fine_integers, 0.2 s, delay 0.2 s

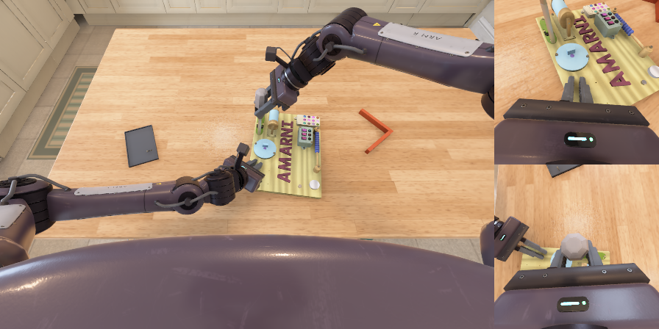R 568 -36 150, 0 60 -80, 100 0 0, 34. L 443 -30 29, 63 -45 -64, -58 -82 0, 10. Base. Head 0 62. Camera 120 0 643, 47 0 -88, 0 -100 0
56802,-3583,15015,-18468,-18510,-6253,3427,44333,-3002,2910,25060,-7957,11802,952,0,0,0,-12,10823

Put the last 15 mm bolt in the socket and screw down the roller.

56743,-3584,16510,-18462,-18444,-6185,0,44236,-2848,2360,25169,-8013,11679,976,-2,9,4,-5,10795
